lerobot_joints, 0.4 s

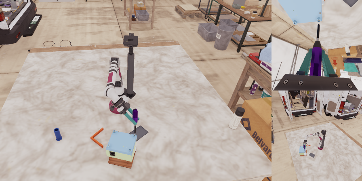R joints -33 20 85 29 75 -106, 313 401 354, -14 73 -67, -99 -17 2, 30. Camera 1042 869 1292, -65 -43 -63, -57 82 3
{"j1.pos": -32.8, "j2.pos": 20.3, "j3.pos": 84.7, "j4.pos": 29.3, "j5.pos": 74.7, "j6.pos": -106.2, "grip.pos": 38}

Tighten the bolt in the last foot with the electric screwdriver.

{"j1.pos": -33.1, "j2.pos": 20.5, "j3.pos": 85.0, "j4.pos": 28.9, "j5.pos": 74.1, "j6.pos": -106.7, "grip.pos": 0}
